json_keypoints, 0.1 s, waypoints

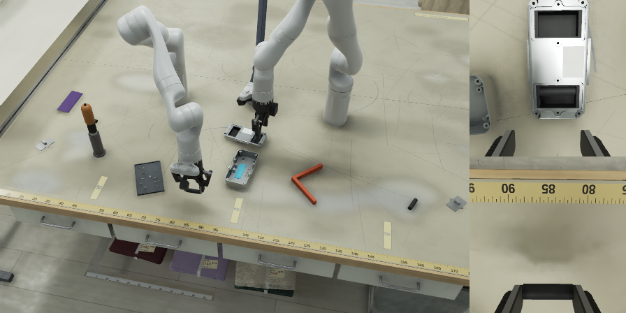R 580 -113 74, 0 0 -100, 1 -100 0, 48. L 268 64 94, 1 0 -100, -98 22 -1, 62. Camera 1592 258 1328, -68 -15 -72, -21 98 -1
{"right": {"points": [580.5, -113.2, 194.4, 580.0, -78.9, 74.5, 580.9, -146.7, 74.2]}, "left": {"points": [266.6, 64.3, 213.7, 228.2, 73.2, 93.2, 308.0, 55.6, 94.2]}}

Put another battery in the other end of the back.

{"right": {"points": [513.2, -103.4, 198.5, 504.6, -73.1, 78.6, 521.2, -133.1, 78.4]}, "left": {"points": [313.1, 121.9, 227.3, 272.2, 130.0, 107.5, 352.6, 113.8, 107.1]}}
